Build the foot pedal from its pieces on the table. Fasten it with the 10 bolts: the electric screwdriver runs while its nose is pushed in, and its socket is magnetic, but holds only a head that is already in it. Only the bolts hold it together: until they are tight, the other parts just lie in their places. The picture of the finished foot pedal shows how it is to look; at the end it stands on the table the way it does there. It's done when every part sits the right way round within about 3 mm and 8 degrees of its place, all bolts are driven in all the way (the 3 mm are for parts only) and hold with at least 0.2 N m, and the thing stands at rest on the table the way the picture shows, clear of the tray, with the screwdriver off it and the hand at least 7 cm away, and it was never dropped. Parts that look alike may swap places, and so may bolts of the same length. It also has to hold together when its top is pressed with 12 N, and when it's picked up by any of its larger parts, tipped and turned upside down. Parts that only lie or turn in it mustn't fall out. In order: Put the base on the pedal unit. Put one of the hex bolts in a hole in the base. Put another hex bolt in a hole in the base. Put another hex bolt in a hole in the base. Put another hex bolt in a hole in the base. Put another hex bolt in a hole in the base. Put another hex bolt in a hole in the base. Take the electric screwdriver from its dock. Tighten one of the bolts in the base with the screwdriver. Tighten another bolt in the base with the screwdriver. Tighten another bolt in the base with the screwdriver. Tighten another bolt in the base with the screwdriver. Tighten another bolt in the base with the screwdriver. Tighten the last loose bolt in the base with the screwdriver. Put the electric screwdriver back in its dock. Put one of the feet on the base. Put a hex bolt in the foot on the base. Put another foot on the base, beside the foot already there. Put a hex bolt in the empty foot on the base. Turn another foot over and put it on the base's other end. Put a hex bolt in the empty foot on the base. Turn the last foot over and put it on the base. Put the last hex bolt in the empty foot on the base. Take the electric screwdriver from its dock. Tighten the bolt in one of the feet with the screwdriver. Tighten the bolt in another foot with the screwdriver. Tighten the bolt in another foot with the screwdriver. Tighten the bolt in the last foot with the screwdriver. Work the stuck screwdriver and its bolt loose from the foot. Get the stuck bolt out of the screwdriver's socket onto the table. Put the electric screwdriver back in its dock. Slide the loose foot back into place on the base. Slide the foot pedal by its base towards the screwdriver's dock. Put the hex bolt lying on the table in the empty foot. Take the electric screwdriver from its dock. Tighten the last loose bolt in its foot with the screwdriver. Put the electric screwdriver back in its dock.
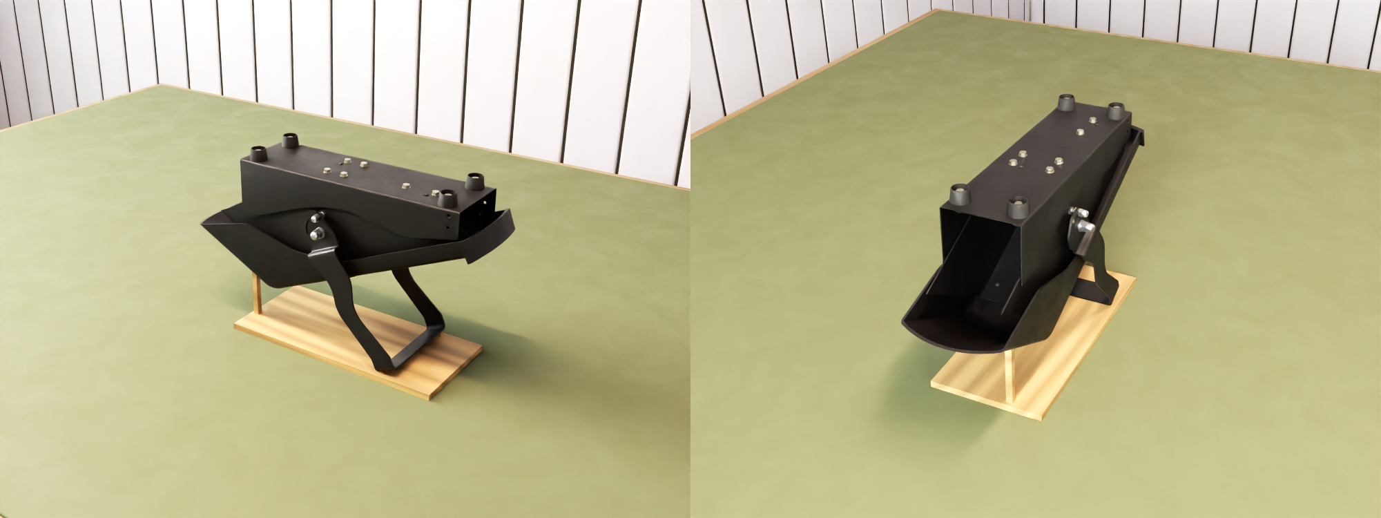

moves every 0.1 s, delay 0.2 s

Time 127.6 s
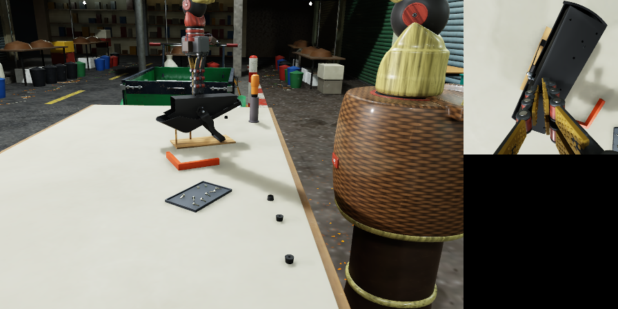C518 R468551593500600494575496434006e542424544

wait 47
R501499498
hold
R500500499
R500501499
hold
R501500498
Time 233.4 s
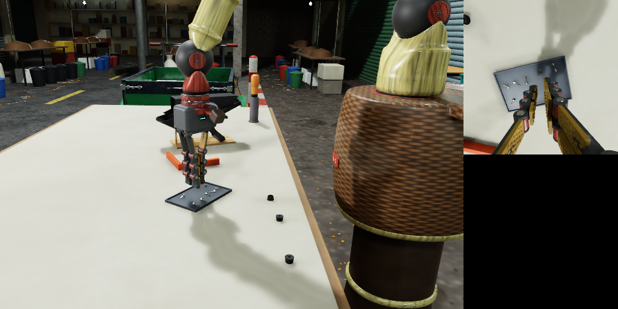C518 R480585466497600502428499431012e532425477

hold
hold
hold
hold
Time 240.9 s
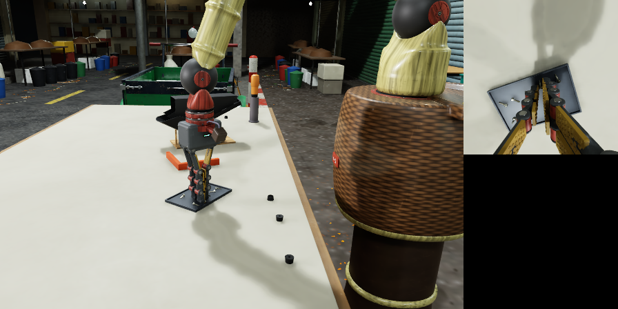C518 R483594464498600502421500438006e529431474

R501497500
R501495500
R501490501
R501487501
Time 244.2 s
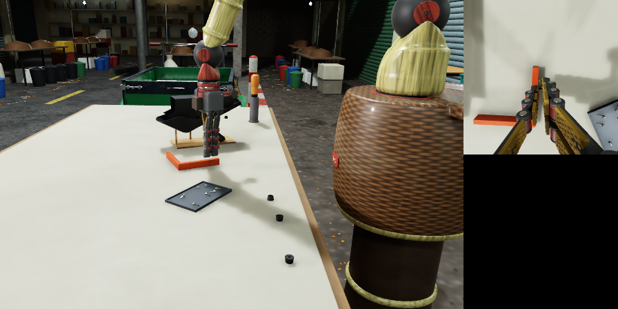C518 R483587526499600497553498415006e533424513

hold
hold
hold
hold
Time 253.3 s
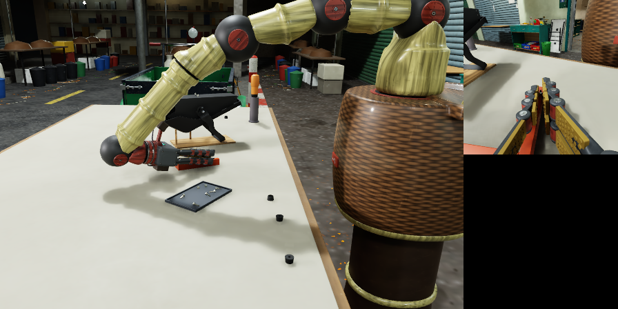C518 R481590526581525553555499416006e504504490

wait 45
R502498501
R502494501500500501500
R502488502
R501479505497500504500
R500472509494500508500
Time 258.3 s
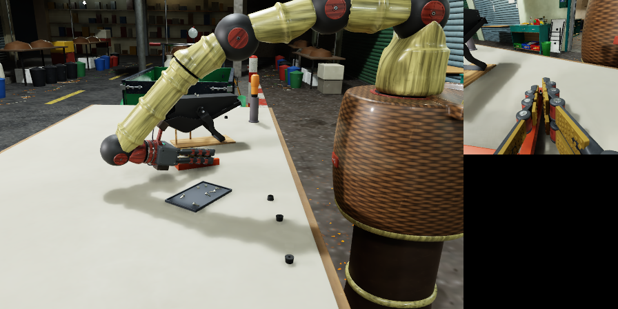C518 R481589526581525553555500416006e504503490

R498463514491499513500
R499460517488498517500e505416513
R499458519486497519500
R499458520485497521500
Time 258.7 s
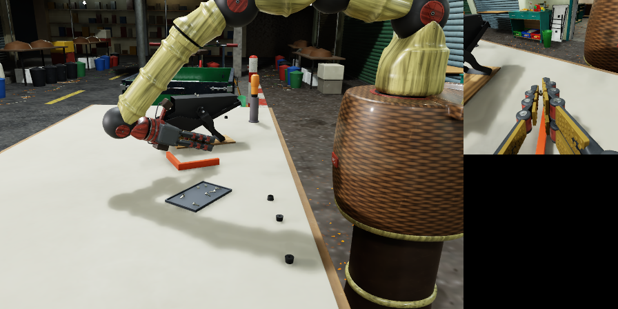C518 R481578530576539551556499417006e504483492

R501461522484496520500
R501457524483494520500
R500454526482493520500
R500453529482492520500
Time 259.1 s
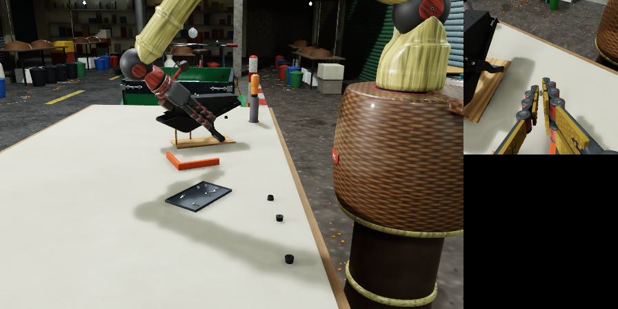C518 R480563538559568544561499421006e512446499

R499456534482490519500
R498463540481488518500
R495473547481487516500
R492483553481486514500
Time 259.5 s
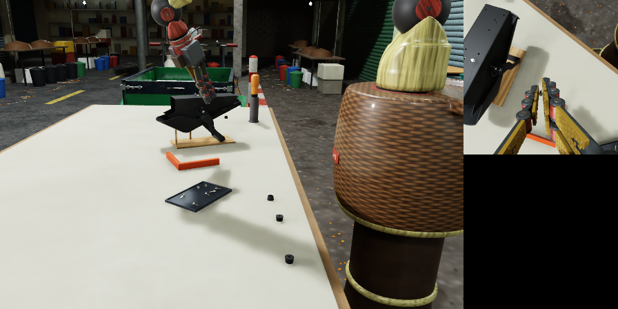C518 R480547550532590530571498430006e532416509

R490492558483485512500
R488496560484484511500
R488498558487483509500
R490500554489483506500
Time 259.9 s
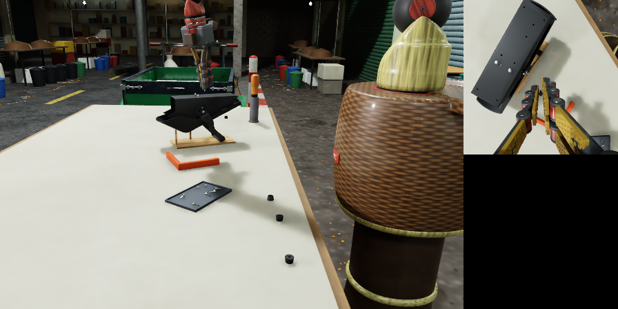C518 R476541571511599509584496446006e545407525

R492504544493485504500
R494507533495488503500
R497510519498493502500
R499509509500496501500
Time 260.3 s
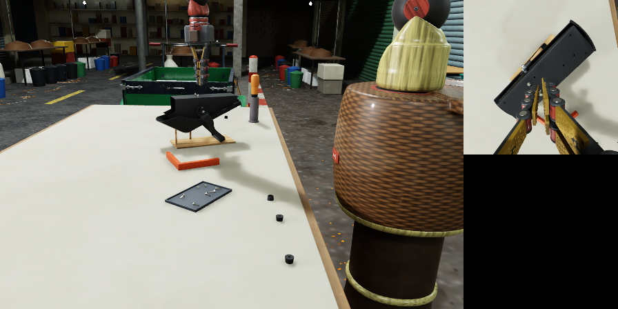C518 R471543591503600495594496465006e545413541

R500507502
hold
hold
hold
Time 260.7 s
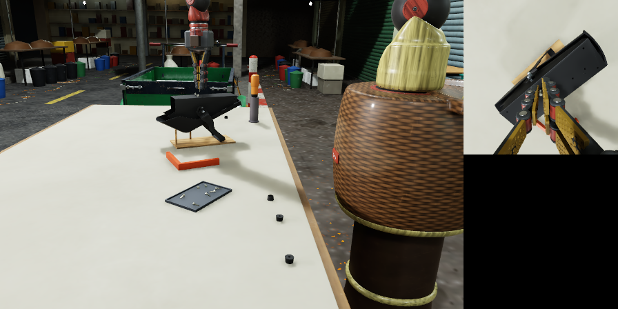C518 R470547595502600495595497470006e543418545

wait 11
R501499499
R502501499
R502503498
R502503498
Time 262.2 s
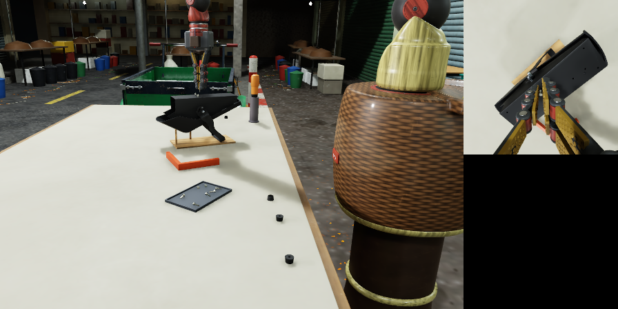C518 R470547595502600495595497470006e543418545

R501503498
R501502499
R501502499
R501501498
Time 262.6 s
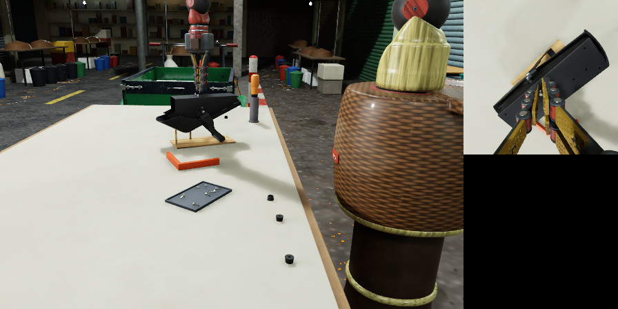C518 R471549595502600495595497470006e543419545

hold
R502501498
R501500498
R502501499
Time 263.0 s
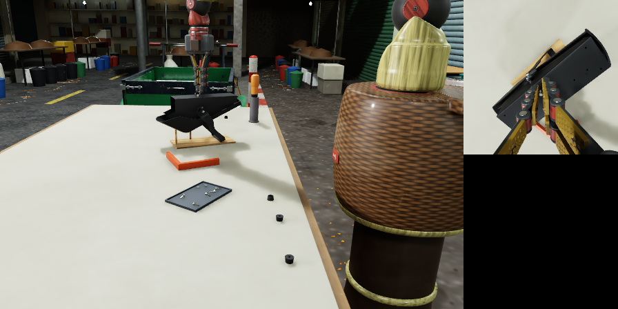C518 R471550595502600495595497470006e543419546

hold
R501501499
hold
hold
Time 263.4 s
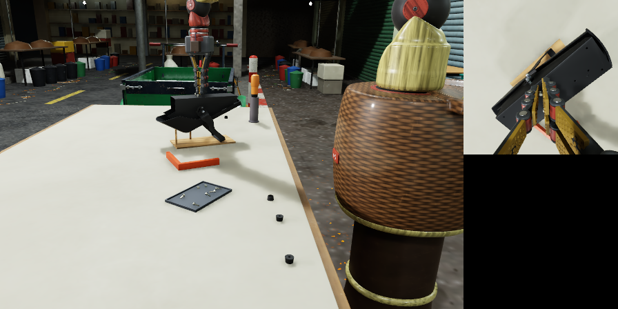C518 R471551595502600495595497470006e542420546

hold
hold
hold
hold
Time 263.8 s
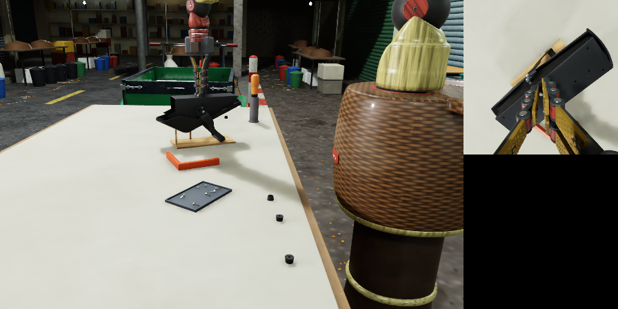C518 R471552595502600495595497470006e542420546

hold
hold
hold
R501499499
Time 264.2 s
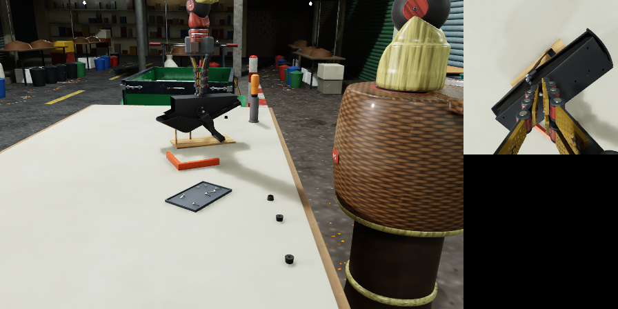C518 R471551595502600495595497470006e542420546

R501500499
R501501499
hold
R501501498
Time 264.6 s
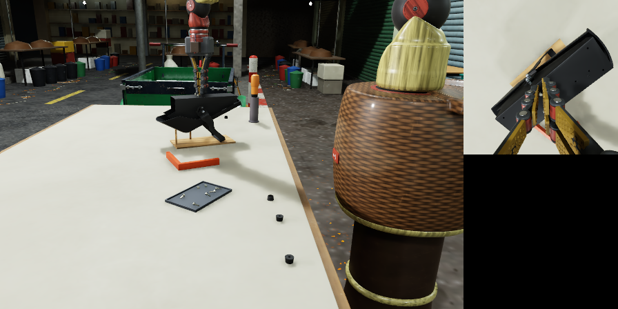C518 R471552595502600495595497470006e542420546

hold
hold
R502500498
R502500499
R501500499
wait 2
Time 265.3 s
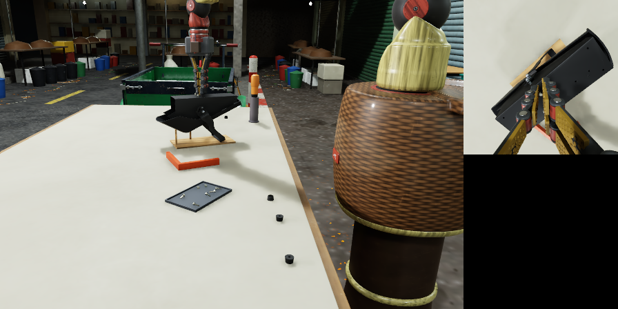C518 R471552595502600495595497470006e542420546

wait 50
R501499498500500500514
R501499498500500500505
hold
hold
R501498499
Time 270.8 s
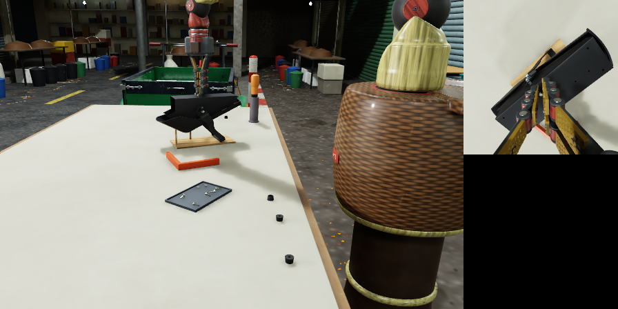C518 R471552595502600494595496470006e542420546

R501496499
R501494499
R501490498
R501487496500501500500
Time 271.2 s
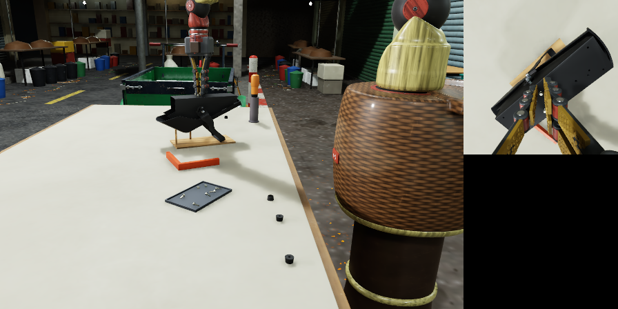C518 R471551595502600494595496470011e542420546

R501484489500504500500
R502483479500508500504
R502486465500512500500
R501491452500517500500
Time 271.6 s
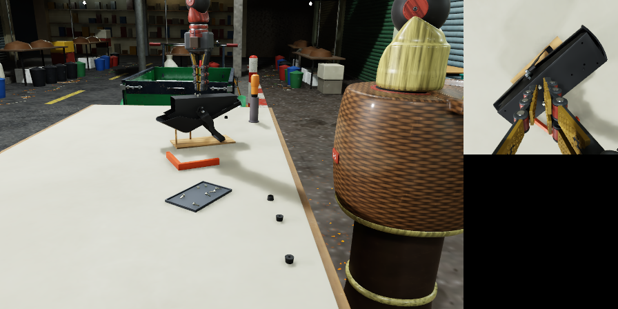C518 R471547592502600494594496467011e543418544

R500495444500520500500
R499496442500522500504
R500497441500523500496
R501498441500523500500
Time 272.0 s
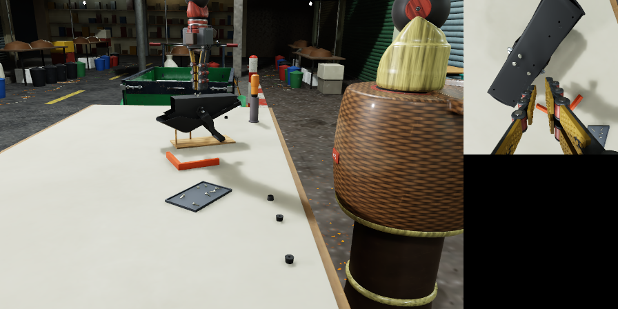C518 R471544574500600495584497446015e545411535

R502498440500523500500
R502498439500523500507
R500498439499523500500
R500499439499523500500
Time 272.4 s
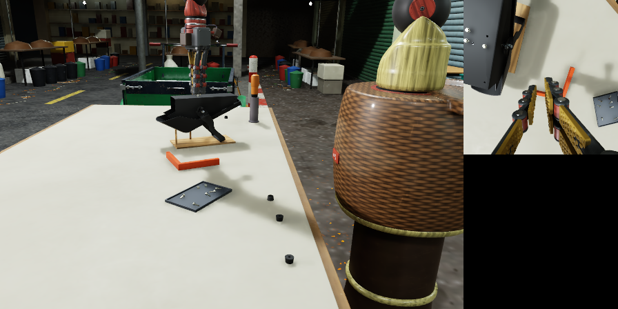C518 R471544551499600496562498422011e547405523

R500500440499523500500
R501500440500523500500
R501502442500523500500
R502506443499523500500
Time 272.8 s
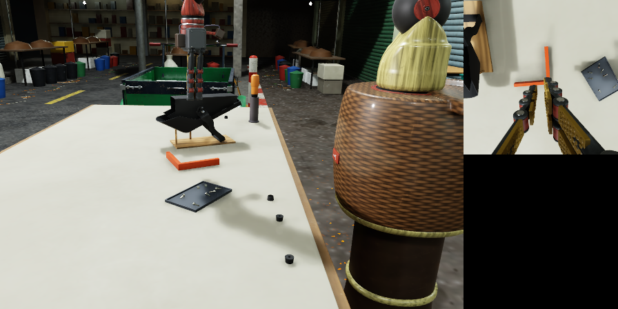C518 R471544527497600497535498406012e547402511

R503515446499523500500
R502523450499523500500
R502531452499523500500
R502534453499523500500
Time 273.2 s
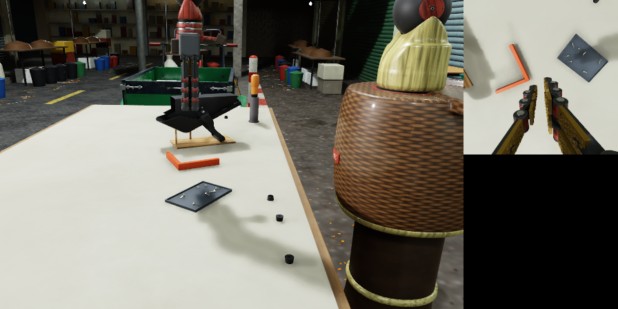C518 R472549504496600499503499400012e547402500

R503535454499523500500
R505536454499523500500
R505537455499523501500
R505539456499523500500
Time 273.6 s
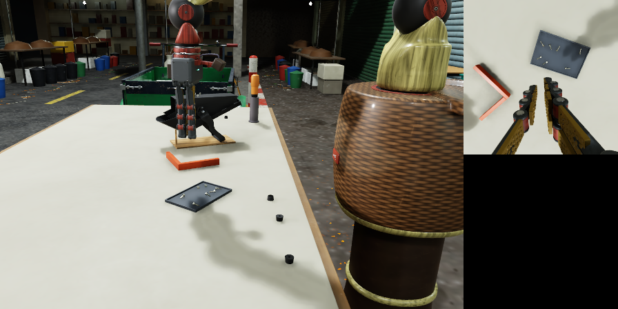C518 R473563485497600501472500404012e540409490

R504537460499521500500
R502535463499519500500
R502528472499514501500
R502520481499510501500
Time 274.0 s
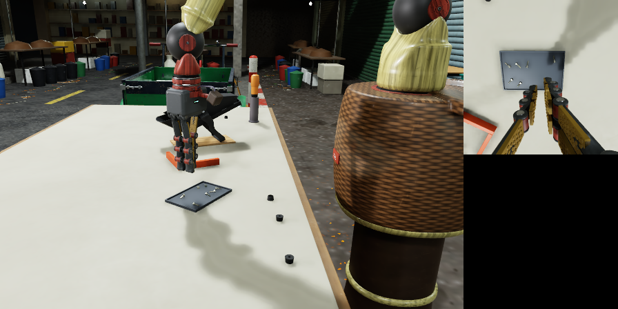C518 R475578467498600502444500417012e533419479

R502510492499505501500
hold
R500499501
hold
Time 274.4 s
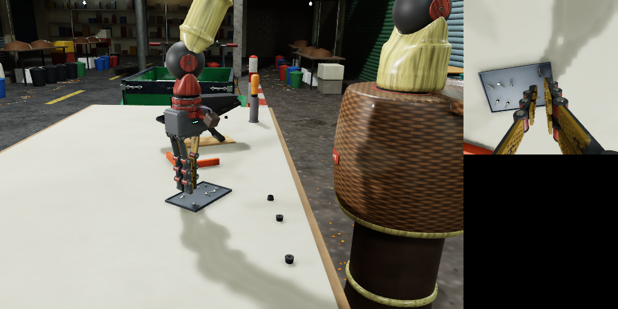C518 R476586459497600502434500424012e529426472

hold
hold
hold
hold
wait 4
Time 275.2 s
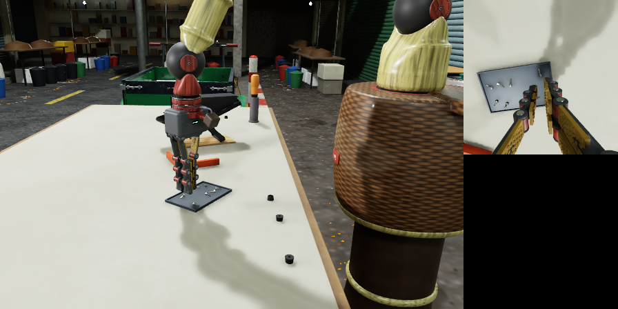C518 R476586459497600501435499424012e529426473

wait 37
R502501500500498500500
R505507498500492500500
R507512496500488500500
R508512496500488500500
R506509498500492500500
R504506500
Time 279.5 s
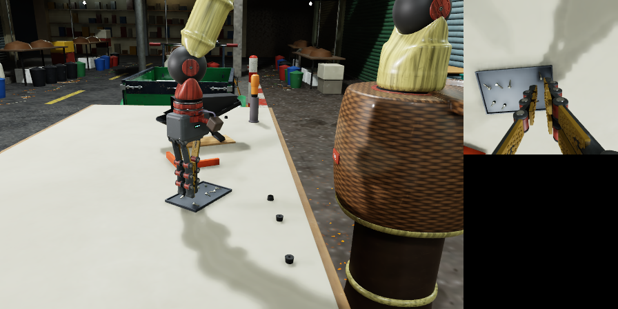C518 R477589458497600501442499419012e528428472

R501504501
R501503500
R501503500
R502503500
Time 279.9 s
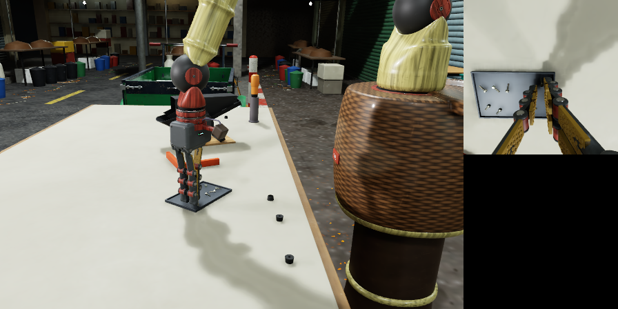C518 R478592458497600501448499415012e527431471

R501502501
hold
hold
hold
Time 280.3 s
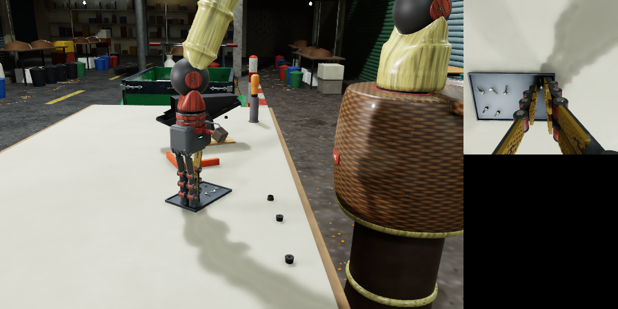C518 R478594458497600501447499415012e526432470

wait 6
R501499501500499500488
hold
hold
hold
hold
